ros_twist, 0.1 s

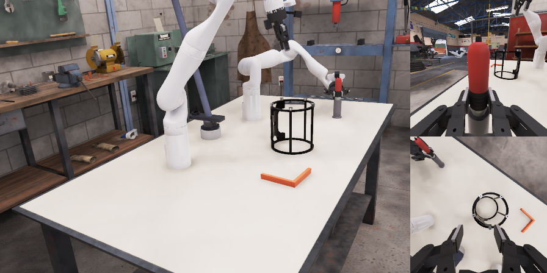R 355 60 426, 20 15 -97, 59 -81 -1, 55. L 466 507 125, 33 -95 0, -95 -33 0, 30. Camera 917 -1345 588, -54 77 -34, 83 55 -8

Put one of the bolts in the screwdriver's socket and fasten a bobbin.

right_twist: {linear: {x: 0.016, y: 0.016, z: 0.006}, angular: {x: 0.00, y: 0.00, z: 0.00}}
right_gripper: {position: 0.055}
left_twist: {linear: {x: 0.000, y: 0.000, z: 0.000}, angular: {x: 0.00, y: 0.00, z: 0.00}}
left_gripper: {position: 0.021}
